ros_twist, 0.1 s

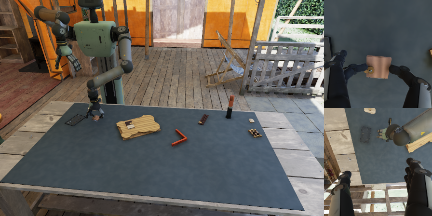R 573 -16 514, 0 0 -100, 0 100 0, 126, tips 0 -75 145, 23 74 147, 0 74 147, -23 74 147. L 468 65 57, -1 -3 -100, 19 98 -4, 45, tips 0 33 130, 23 -78 145, 0 -30 132, -23 -78 145. Base. Camera 1810 735 987, -85 -9 -52, -10 99 0

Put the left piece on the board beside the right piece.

right_twist: {linear: {x: 0.000, y: 0.000, z: 0.000}, angular: {x: 0.00, y: 0.00, z: 0.00}}
right_gripper: {position: 0.126}
right_thumb: {thumb_x: 0.000, thumb_y: 0.000, thumb_z: 0.000}
right_index: {index_x: 0.000, index_y: 0.000, index_z: 0.000}
right_middle: {middle_x: 0.000, middle_y: 0.000, middle_z: 0.000}
right_ring: {ring_x: 0.000, ring_y: 0.000, ring_z: 0.000}
left_twist: {linear: {x: 0.027, y: 0.100, z: 0.008}, angular: {x: 0.00, y: 0.00, z: 0.24}}
left_gripper: {position: 0.030}
left_thumb: {thumb_x: 0.000, thumb_y: 0.000, thumb_z: 0.000}
left_index: {index_x: 0.000, index_y: 0.000, index_z: 0.000}
left_middle: {middle_x: 0.000, middle_y: 0.000, middle_z: 0.000}
left_ring: {ring_x: 0.000, ring_y: 0.000, ring_z: 0.000}
cmd_vel: {linear: {x: 0.000, y: 0.000}, angular: {z: 0.00}}
